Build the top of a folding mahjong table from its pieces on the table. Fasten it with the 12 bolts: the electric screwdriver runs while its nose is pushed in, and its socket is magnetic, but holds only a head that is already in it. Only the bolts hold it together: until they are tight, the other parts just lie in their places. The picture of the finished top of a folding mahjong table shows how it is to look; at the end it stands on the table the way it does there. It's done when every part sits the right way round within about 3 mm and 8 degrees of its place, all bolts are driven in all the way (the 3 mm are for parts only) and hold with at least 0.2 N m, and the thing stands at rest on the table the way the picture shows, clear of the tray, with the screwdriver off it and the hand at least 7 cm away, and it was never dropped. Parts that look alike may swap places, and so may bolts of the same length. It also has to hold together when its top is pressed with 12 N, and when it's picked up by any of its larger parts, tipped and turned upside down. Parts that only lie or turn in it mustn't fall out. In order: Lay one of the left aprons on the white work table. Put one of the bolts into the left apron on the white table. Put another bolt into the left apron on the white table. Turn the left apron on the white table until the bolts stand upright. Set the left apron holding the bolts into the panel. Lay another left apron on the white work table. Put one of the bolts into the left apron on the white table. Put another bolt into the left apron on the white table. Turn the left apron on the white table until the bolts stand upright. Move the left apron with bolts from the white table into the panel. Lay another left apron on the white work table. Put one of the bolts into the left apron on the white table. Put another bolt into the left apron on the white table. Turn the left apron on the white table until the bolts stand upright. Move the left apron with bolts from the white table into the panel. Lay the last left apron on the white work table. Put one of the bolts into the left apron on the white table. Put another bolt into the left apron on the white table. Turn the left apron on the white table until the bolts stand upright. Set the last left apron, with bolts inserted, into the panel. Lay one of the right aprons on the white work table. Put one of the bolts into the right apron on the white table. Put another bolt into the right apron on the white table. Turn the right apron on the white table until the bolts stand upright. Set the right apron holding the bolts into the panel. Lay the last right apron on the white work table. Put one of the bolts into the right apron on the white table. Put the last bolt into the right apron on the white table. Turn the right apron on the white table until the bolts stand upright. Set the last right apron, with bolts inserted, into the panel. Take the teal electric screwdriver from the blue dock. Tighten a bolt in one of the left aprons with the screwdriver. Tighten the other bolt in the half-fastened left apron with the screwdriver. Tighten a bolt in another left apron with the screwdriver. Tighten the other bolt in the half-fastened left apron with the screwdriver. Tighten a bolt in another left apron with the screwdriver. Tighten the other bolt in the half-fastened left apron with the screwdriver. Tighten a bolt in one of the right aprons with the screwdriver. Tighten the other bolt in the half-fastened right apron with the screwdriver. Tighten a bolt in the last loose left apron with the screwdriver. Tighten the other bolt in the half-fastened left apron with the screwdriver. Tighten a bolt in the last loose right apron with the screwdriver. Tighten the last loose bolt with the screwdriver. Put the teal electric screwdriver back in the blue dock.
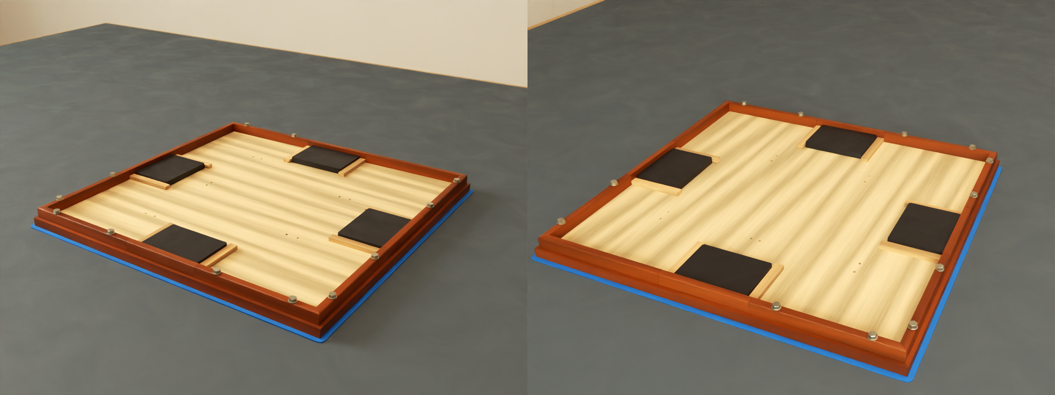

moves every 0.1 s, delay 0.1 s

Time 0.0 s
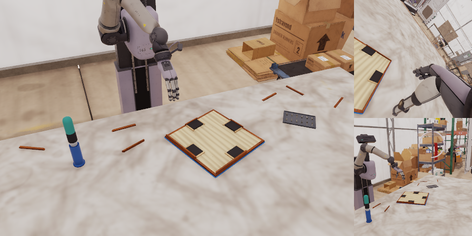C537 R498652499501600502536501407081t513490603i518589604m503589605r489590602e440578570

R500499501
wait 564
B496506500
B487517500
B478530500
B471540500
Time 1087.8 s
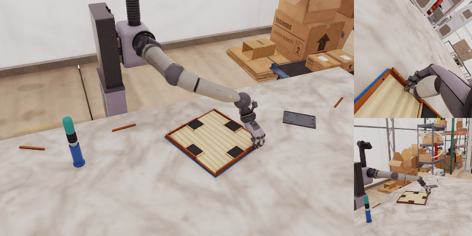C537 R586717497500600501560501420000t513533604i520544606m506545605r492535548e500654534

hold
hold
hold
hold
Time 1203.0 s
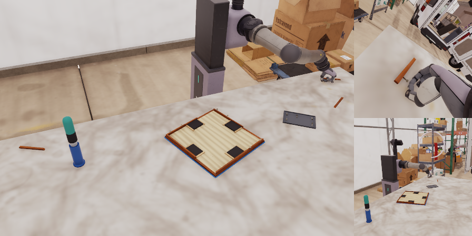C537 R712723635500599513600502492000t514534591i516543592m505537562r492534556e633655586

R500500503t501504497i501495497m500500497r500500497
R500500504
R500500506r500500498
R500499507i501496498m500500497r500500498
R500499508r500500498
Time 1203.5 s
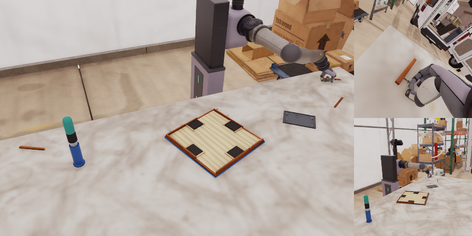C537 R712723636500599513600502492000t515534590i516543592m505537559r492534553e634654587

R500499507m500500497r500500498
R500500507r500501498
R500499506
hold
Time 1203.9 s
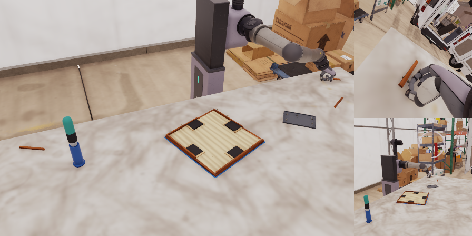C537 R712723639499599513600502492000t515534590i517543592m505537556r492535550e635654587

R500499502
hold
R500499499
hold
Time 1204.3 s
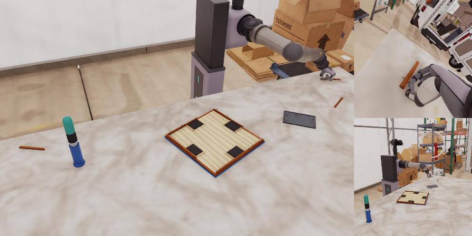C537 R712723639500599513600502492000t515534590i517543592m505537556r492535550e636654588

R500499498
hold
hold
R499500501
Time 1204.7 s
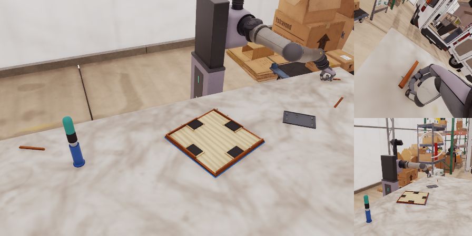C537 R712723639500599513600502491000t515534590i517543592m505537556r492535550e635654587

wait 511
R500497500
R500492499
R500486493501501500500t500503499i500497498
R500483481502502500500t500500499i500501499m500500502r500499502
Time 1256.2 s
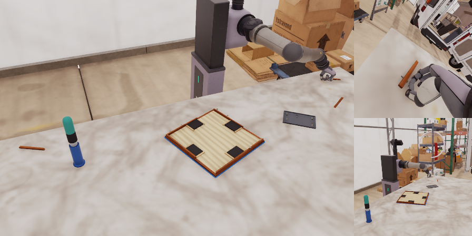C537 R712722639499599513600502491000t515534590i517543592m505537556r492535550e635654587

R501484466502503501500t500495500i499507500m500500505r500499504
R501490451503504501500t500493500i499509500m500500503r500499505
R502495443503505502500m500500505
R501498440504506502500m500500503r500500502
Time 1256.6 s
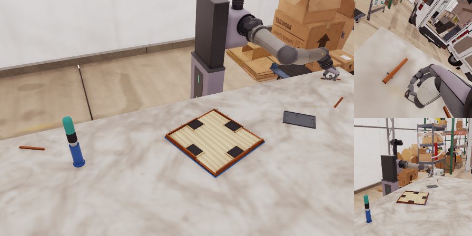C537 R713717629499599515599503489000t515530590i516548592m505537559r492534553e628657584

R502498439504506502500
R502498439504506501500
R502498439504505501500
R502498440504505501500
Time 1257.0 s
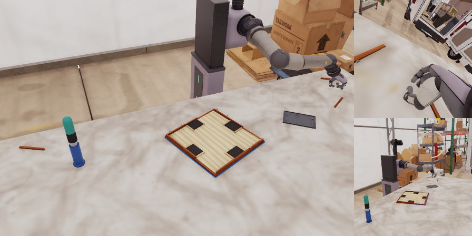C537 R714717608498598521598506482005t514527590i515552592m505537562r492534555e620661582

R501498443503505501500
R501498450503505501500
R501499461502504501500
R501499473
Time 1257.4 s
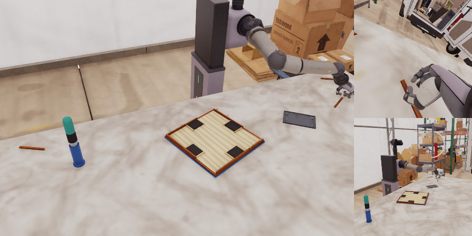C537 R715716588498597526597508477005t514527590i515552592m505537562r492534555e618662581

R501499484
R500499492500501500500
hold
hold
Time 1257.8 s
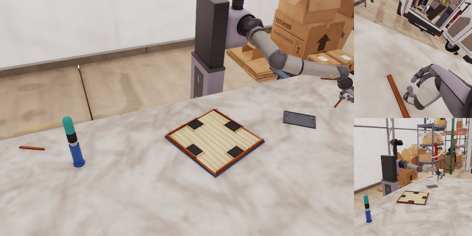C537 R715716580498596527596509475005t514527590i515552592m505537562r492534555e619661581

hold
hold
hold
B494500500
B485500500
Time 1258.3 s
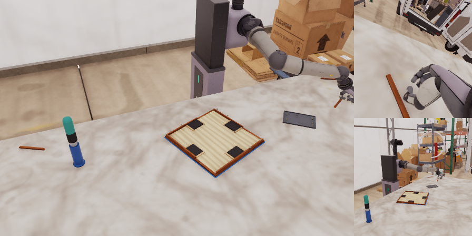C537 R715717580498596527596509474005t514527590i515552592m505537562r492534555e618661581

B473500500
B462501500
B453501500
B445501500
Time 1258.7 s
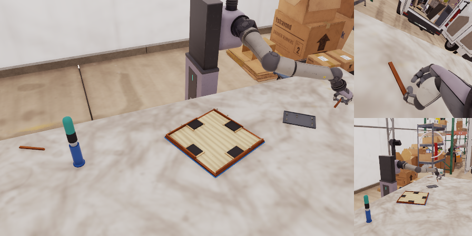C537 R704717576498596527596509474005t514527590i515552592m505537562r492534555e610661578

B439501499
B434501499
B432500500
B431500500
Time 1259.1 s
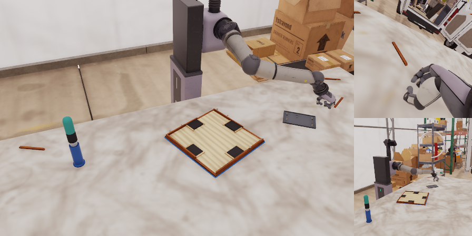C537 R679716566499596527596509474005t514527590i515552592m505537562r492534555e586661569

B433501500
R500499501 B436501499
B441501499
B447501500
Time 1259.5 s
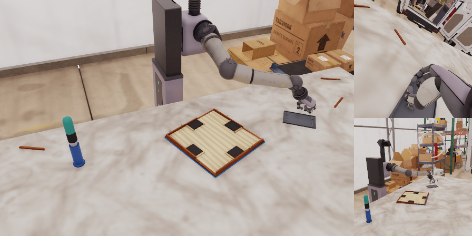C537 R652716556499596527596508474005t514527590i515552592m505537562r492534555e559661559

B456501500
B466500500
B477500500
B488500500
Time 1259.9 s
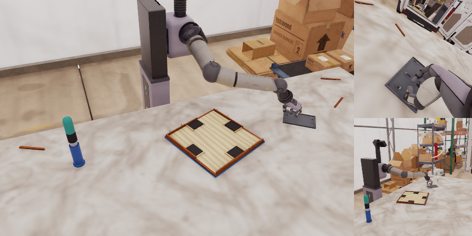C537 R635716550499596527596508474005t514527590i515552592m505537562r492534555e540661552

hold
hold
hold
hold
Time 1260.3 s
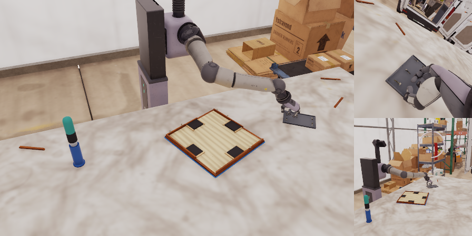C537 R635716550499596527596509474005t514527590i515552592m505537562r492534555e539661551

hold
hold
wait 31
R501502505
R502505511500499500500
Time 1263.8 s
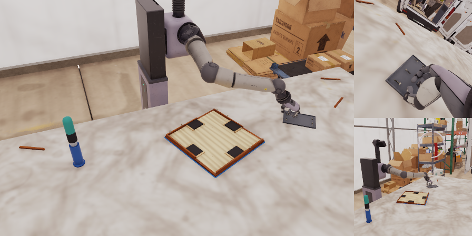C537 R635716550499596527596509474005t514527590i515552592m505537562r492534555e539661551

R503511516
R503516518500498501500
R503516515
R502511509
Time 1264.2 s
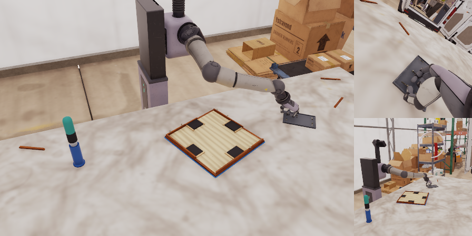C537 R636721554498596527596509475005t514527590i515552592m505537562r492534555e540661552

R500506504
R499503501
hold
hold
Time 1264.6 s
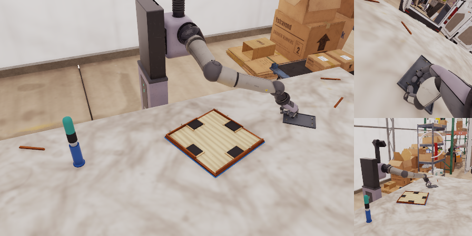C537 R636722556498596527597509476004t514528590i515552591m505537562r492534555e541660552

Rt500499501i499500500
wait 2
Rt500499502
hold
Rt500498502
R500501501t500500501i500499500
Rt500502499i500497499m500500499r500500499
R500500501t500505498i501494498m500500497r500500497
Rt500506498
Ri501496498m500500497
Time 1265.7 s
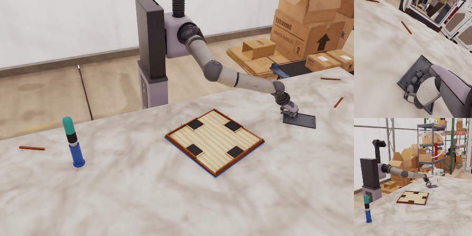C537 R636723556497596527597510476000t515530589i515549591m505537561r492534554e542660552

R499499501t501504499i501497499m500500497r500500498
R499500501t500502500i500498500r500500498
Rt500501500m500500497r500500498
Ri500499500r500500498
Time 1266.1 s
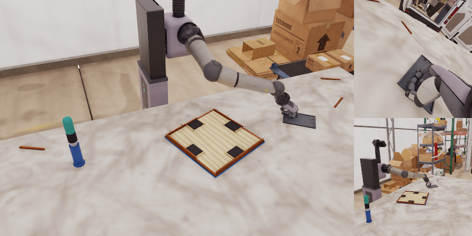C537 R636723556497596527597510476000t515534588i516546590m505537557r492534551e541660552

Rt500500501i500500501m500501498r500501498
R500501501m500501500r500501500
Rt500500499i500500499m500500501r500500501
Rt500500501i500500501m500499507r500499506
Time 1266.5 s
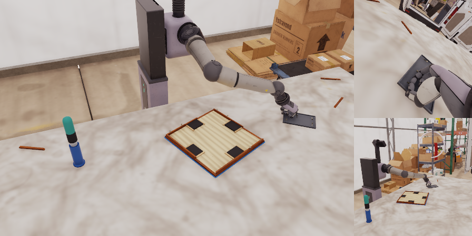C537 R636723556498596527597509476000t515534589i516545590m505537555r492535549e542660552

Rt500502500i500498500m500499505r500499504
R499500500t500502500m500500502r500500501
Rt500503499m500500498
Ri500498499r500500498
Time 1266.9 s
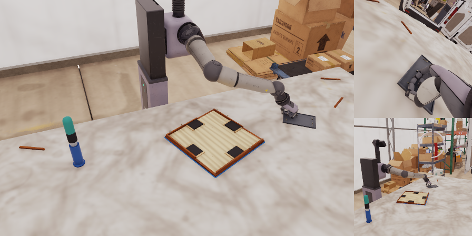C537 R636723556498596527597509476000t515534589i516545591m505536560r492534553e542660552

Rm500500498r500501498
Rm500501498
hold
R500500501t500504499i500497499r500500499e501495500
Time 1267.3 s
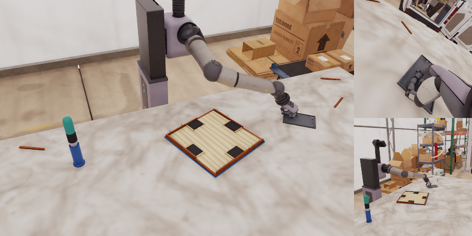C537 R636723556498596527597509476000t515534589i516545591m506537557r492535551e541660552

R500499501m500500498r500500498
R500497501t501504498i501496498
R500494501t501505497i501495498m500500498r500501498
R499492501
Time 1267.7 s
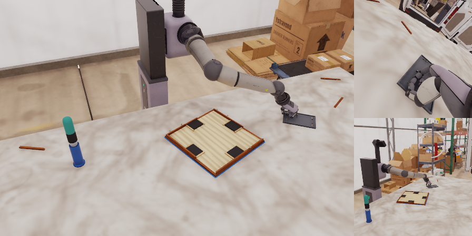C537 R636722556497596527597510476000t515534590i516545591m506537555r492535549e542659552

R499492501m500501498r500501499
R500494501i501495497r500500499
R500497501
hold
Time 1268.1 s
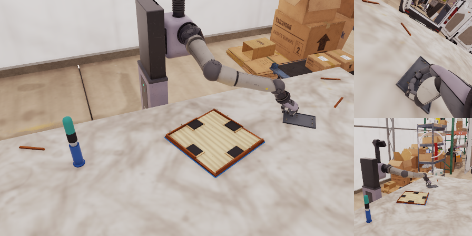C537 R636720556497596527597509476000t515534590i516545591m506538553r492536547e541659552

hold
Rt500506497
hold
hold
hold
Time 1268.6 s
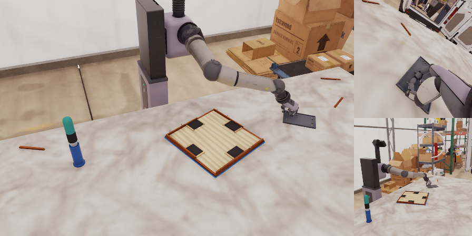C537 R636720556497596527597509476000t515534590i516545591m506538553r492536547e541659552

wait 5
Rt501505497
R501496504t500504498i500496498
R502492508499499499500t500503498i500497498
R506490520498498499500i500498499
